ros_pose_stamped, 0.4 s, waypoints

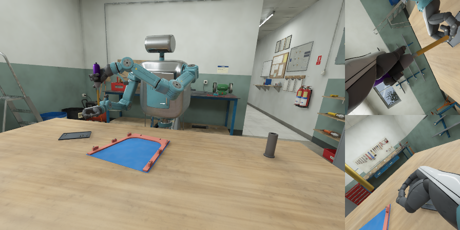R 609 -147 118, 54 82 -18, 83 -56 -4, 0, tips 18 40 106, 19 52 108, 7 45 63. L 632 -133 318, 91 -24 -35, 27 96 5, 0, tips 66 -96 79, 21 -30 75, 5 -27 62. Base. Camera 1187 598 353, -89 -40 -24, -42 91 4
right_pose: {position: {x: 0.6093, y: -0.1474, z: 0.1179}, orientation: {x: -0.682, y: -0.350, z: -0.559, w: 0.315}}
right_gripper: {position: 0.0000}
right_thumb: {thumb_x: 0.0180, thumb_y: 0.0401, thumb_z: 0.1057}
right_index: {index_x: 0.0191, index_y: 0.0523, index_z: 0.1075}
right_middle: {middle_x: 0.0069, middle_y: 0.0453, middle_z: 0.0633}
left_pose: {position: {x: 0.6319, y: -0.1332, z: 0.3179}, orientation: {x: 0.126, y: 0.810, z: -0.059, w: 0.569}}
left_gripper: {position: 0.0000}
left_thumb: {thumb_x: 0.0656, thumb_y: -0.0956, thumb_z: 0.0790}
left_index: {index_x: 0.0211, index_y: -0.0298, index_z: 0.0748}
left_middle: {middle_x: 0.0053, middle_y: -0.0272, middle_z: 0.0625}
base: {forward: 0.0000, left: 0.0000, turn_left: 0.000}

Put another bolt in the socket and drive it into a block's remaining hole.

right_pose: {position: {x: 0.5900, y: -0.1228, z: 0.1375}, orientation: {x: -0.586, y: -0.328, z: -0.642, w: 0.370}}
right_thumb: {thumb_x: 0.0187, thumb_y: 0.0441, thumb_z: 0.1037}
right_index: {index_x: 0.0200, index_y: 0.0476, index_z: 0.1047}
right_middle: {middle_x: 0.0069, middle_y: 0.0452, middle_z: 0.0636}
left_pose: {position: {x: 0.6305, y: -0.1334, z: 0.3182}, orientation: {x: 0.126, y: 0.813, z: -0.059, w: 0.566}}
left_gripper: {position: 0.0005}
left_thumb: {thumb_x: 0.0646, thumb_y: -0.0954, thumb_z: 0.0801}
left_index: {index_x: 0.0215, index_y: -0.0300, index_z: 0.0671}
left_middle: {middle_x: 0.0055, middle_y: -0.0323, middle_z: 0.0574}
